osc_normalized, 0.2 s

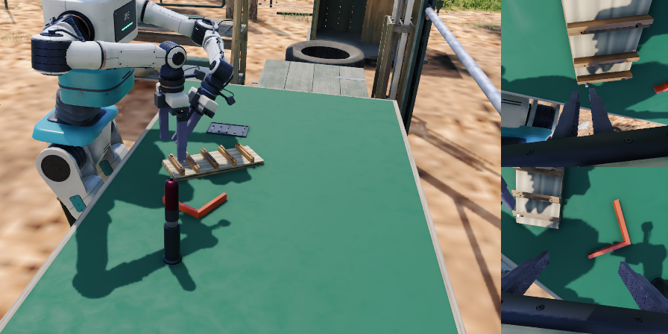R 378 -329 927, 0 0 -100, 57 -82 0, 128. L 342 -123 846, -45 -34 -82, 60 -80 0, 18. Base. Camera 729 -1654 1598, -9 88 -47, 99 13 6

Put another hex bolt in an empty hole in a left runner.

[0.000, 0.000, 0.000, 0.000, 0.000, 0.000, -1.00, 0.056, 0.146, 0.037, 0.103, -0.123, 0.126, 0.72, 0.000, 0.000, 0.000]
